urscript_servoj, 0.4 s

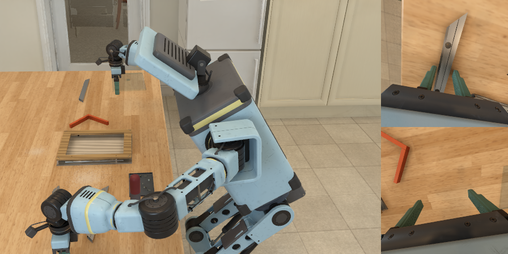R joints 104 76 -59 58 -101 99 -24, 456 -700 121, 0 0 -100, 7 -100 0, 110. L joints 116 51 -93 79 -92 82 31, 587 369 21, -1 0 -100, 3 -100 0, 40. Torso joints 332. Base. Camera 358 1402 1043, -12 -87 -48, -99 12 4
servoj([1.8107, 1.3304, -1.0230, 1.0195, -1.7597, 1.7341, -0.4111]) # right
rq_move(0) # right
servoj([2.0175, 0.8827, -1.6197, 1.3844, -1.6116, 1.4226, 0.5345]) # left
rq_move(162) # left
set_torso([0.332])
set_base([0.000, 0.000, 0.0000])

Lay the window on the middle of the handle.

rq_move(255) # left
